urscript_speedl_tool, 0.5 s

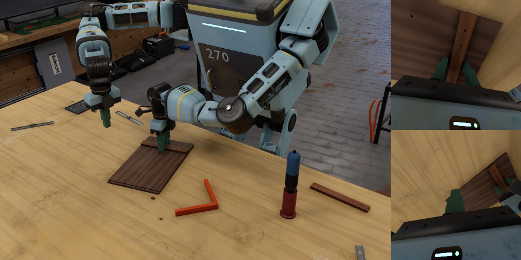R -326 682 1250, 1 100 0, 77 0 64, 0. L -141 813 1311, 0 100 -1, 36 1 93, 38. Base. Camera 836, -2 50 87, 100 3 0

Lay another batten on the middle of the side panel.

speedl(in_tool([0.000, 0.000, 0.000, 0.00, 0.00, 0.00]), a=5) # right
rq_move(253) # right
speedl(in_tool([0.000, 0.000, -0.027, 0.00, 0.00, 0.00]), a=5) # left
rq_move(168) # left
set_base([0.000, 0.000, 0.000])
